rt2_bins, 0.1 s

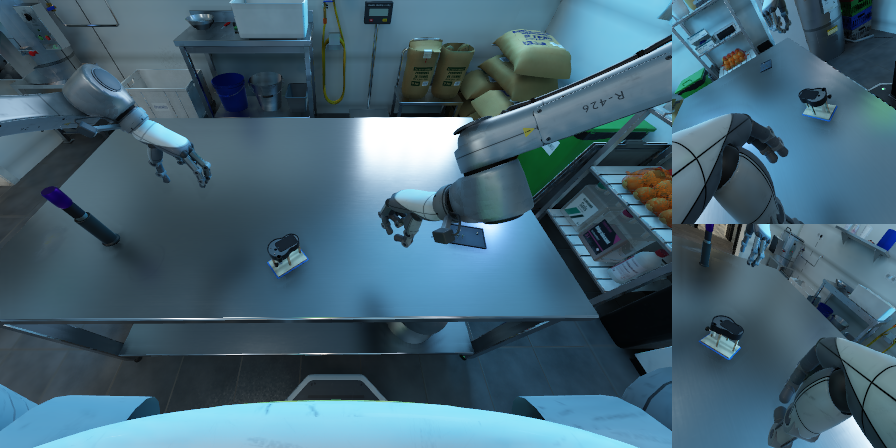R 449 -127 202, -4 10 -99, 80 61 3, 0, tips 18 39 122, 19 62 124, 6 47 80, -11 43 72. L 625 404 206, -13 10 -99, -5 99 11, 78, tips 11 -6 134, 25 -100 136, 6 -101 135, -11 -44 71. Base. Head 0 52. Camera 131 1 655, 61 0 -79, 0 -100 0

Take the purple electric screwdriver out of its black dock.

0 128 128 128 128 128 128 255 128 128 128 128 128 128 128 128 128 128 128 128 129 145 134 130 127 143 135 128 135 128 128 126 128 128 126 128 128 128 128 128 128 128 128 128
